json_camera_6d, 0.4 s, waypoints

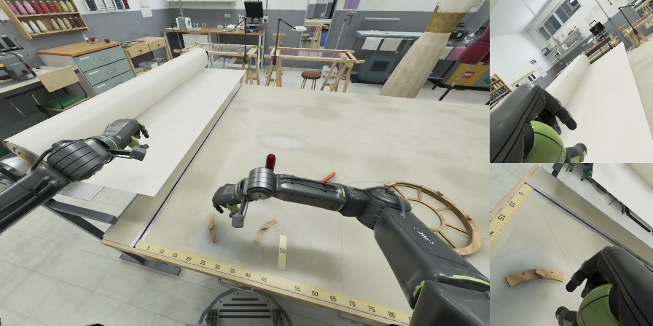R -64 170 561, -1 71 70, -92 -28 27, 11, tips 15 28 124, 16 66 125, 7 43 74, -10 40 66, -22 39 59. L -327 -74 536, -3 17 98, 4 98 -17, 10, tips 15 -29 124, 15 -64 125, 7 -44 74, -10 -40 66, -22 -39 59. Base. Head 0 45. Camera 1366, 0 -70 -71
{"right": {"position": [-0.064, 0.170, 0.561], "rotation": [-0.384, 0.648, -0.658, -0.923, -0.277, 0.266], "gripper": 0.011, "thumb": [0.015, 0.028, 0.124], "index": [0.016, 0.066, 0.125], "middle": [0.007, 0.043, 0.074], "ring": [-0.010, 0.040, 0.066], "little": [-0.022, 0.039, 0.059]}, "left": {"position": [-0.327, -0.074, 0.536], "rotation": [0.999, -0.030, 0.036, 0.035, 0.985, -0.170], "gripper": 0.010, "thumb": [0.015, -0.029, 0.124], "index": [0.015, -0.064, 0.125], "middle": [0.007, -0.044, 0.074], "ring": [-0.010, -0.040, 0.066], "little": [-0.022, -0.039, 0.059]}, "base": [0.000, 0.000, 0.000], "head": [0.001, 0.787]}

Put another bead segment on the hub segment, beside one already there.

{"right": {"position": [-0.120, 0.199, 0.568], "rotation": [-0.282, 0.678, -0.679, -0.959, -0.202, 0.197], "gripper": 0.011, "thumb": [0.015, 0.028, 0.124], "index": [0.016, 0.066, 0.125], "middle": [0.007, 0.043, 0.074], "ring": [-0.010, 0.041, 0.066], "little": [-0.021, 0.039, 0.059]}, "left": {"position": [-0.326, -0.074, 0.536], "rotation": [0.999, -0.029, 0.036, 0.035, 0.985, -0.170], "gripper": 0.010, "thumb": [0.015, -0.029, 0.124], "index": [0.015, -0.065, 0.125], "middle": [0.007, -0.044, 0.074], "ring": [-0.010, -0.040, 0.065], "little": [-0.022, -0.039, 0.059]}, "base": [0.000, 0.000, 0.000], "head": [0.001, 0.787]}
